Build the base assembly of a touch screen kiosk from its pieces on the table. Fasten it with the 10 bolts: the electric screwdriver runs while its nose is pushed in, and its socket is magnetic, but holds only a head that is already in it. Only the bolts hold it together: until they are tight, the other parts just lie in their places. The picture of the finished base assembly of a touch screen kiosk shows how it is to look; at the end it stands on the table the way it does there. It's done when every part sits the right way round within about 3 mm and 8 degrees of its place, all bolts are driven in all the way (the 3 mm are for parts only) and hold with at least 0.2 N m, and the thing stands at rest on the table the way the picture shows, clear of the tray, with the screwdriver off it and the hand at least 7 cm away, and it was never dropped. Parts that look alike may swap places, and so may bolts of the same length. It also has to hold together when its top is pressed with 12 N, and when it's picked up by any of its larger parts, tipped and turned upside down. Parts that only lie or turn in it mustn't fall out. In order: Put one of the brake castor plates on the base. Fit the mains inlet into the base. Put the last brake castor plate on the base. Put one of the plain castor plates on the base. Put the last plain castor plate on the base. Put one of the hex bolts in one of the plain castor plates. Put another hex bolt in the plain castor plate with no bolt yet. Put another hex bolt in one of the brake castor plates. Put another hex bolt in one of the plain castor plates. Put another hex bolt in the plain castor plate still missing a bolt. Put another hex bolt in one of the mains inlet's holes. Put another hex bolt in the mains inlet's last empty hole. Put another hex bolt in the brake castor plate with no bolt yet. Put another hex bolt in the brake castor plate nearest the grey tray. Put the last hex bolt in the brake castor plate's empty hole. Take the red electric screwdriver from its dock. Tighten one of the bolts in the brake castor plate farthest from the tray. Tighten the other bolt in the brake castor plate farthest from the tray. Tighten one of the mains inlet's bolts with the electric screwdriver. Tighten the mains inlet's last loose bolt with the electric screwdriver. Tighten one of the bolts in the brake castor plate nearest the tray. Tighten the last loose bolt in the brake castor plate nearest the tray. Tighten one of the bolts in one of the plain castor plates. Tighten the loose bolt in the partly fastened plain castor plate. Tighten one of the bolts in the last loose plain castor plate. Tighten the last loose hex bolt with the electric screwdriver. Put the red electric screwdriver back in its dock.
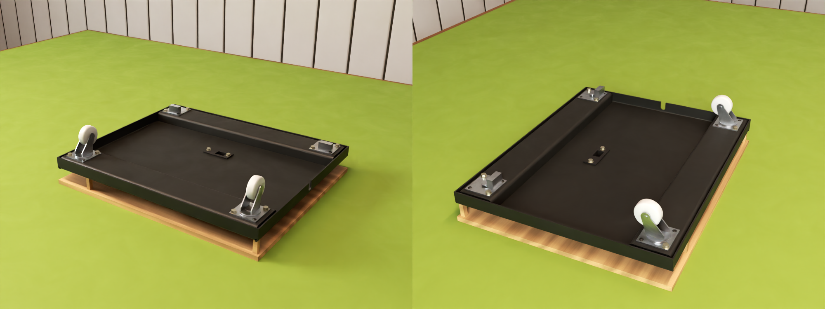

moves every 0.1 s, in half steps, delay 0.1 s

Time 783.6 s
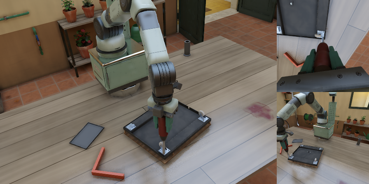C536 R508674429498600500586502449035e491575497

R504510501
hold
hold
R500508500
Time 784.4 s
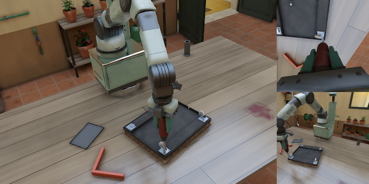C536 R509675429499600500586500449035e491575497

hold
hold
R502510501
hold
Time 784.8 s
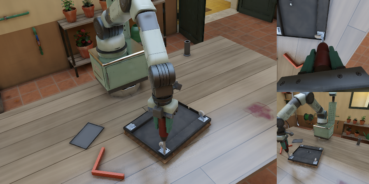C536 R509675429499600500586500449035e491575497

hold
R500510500
hold
hold
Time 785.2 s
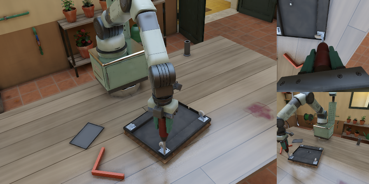C536 R509675429499600500586500449035e491575497

hold
R500510500
hold
hold
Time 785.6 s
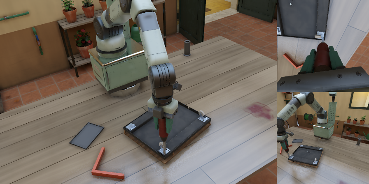C536 R509675429499600500586500449035e491575497

R502510501
hold
hold
R500510500
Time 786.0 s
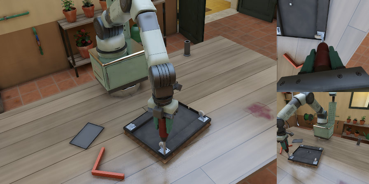C536 R509675429499600500586500449035e491575497

hold
hold
hold
hold
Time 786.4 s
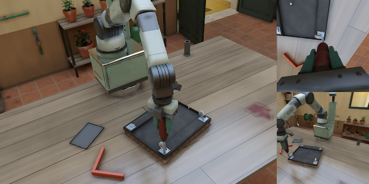C536 R509675429499600500586500449035e491575497

Re494502495
hold
hold
hold
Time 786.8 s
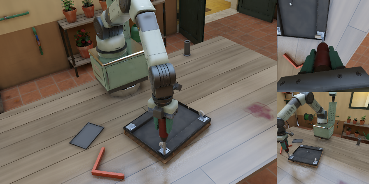C536 R509675429499600500586500449035e490575496

hold
hold
hold
hold
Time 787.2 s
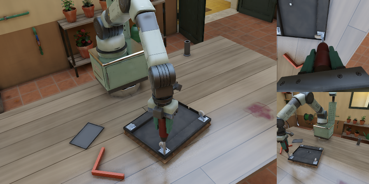C536 R509675429499600500586500449035e490575496

hold
hold
hold
hold
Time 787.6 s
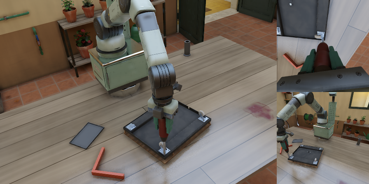C536 R509675429499600500586500449035e490575496

hold
hold
hold
hold
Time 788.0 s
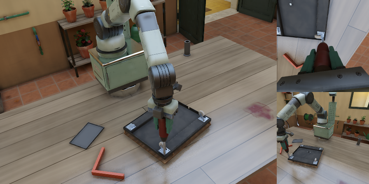C536 R509675429499600500586500449035e490575496

hold
hold
hold
hold
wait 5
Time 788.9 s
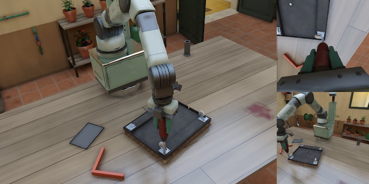C536 R509675429499600500586500449035e490575496

R502506501
R502498501
R502484501
R501468498
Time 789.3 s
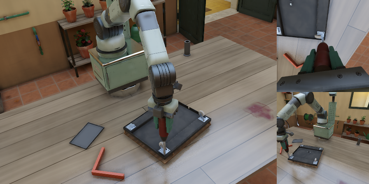C536 R509674429499600499586500449035e490574497

R503448500
R501438506
R504444518498500503500
R508468542495500506500
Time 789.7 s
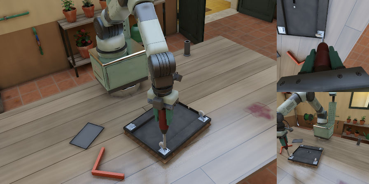C536 R509663430499600498586500449035e489568501

R511492557495500506500
R507508546496500505500
R502510524498500503500
hold
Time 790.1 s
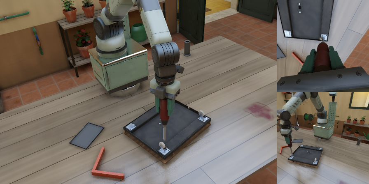C536 R511664439496600495586501449035e492563508

R500500503
hold
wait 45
R500504500
R500516500
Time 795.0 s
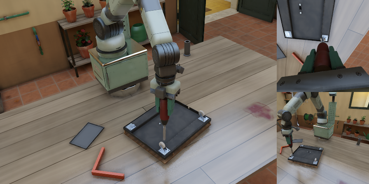C536 R511664439495600495586501449035e492563508

R499530502
R498534503
R499530502
R499520502
